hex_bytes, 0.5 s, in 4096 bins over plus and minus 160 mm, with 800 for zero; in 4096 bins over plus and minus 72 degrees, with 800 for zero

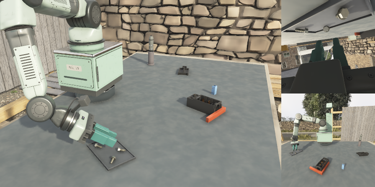R -94 424 627, 84 53 8, -9 0 100, 22. Camera 476, 0 40 92, 100 1 0

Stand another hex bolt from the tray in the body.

83380186C8017FB800C52
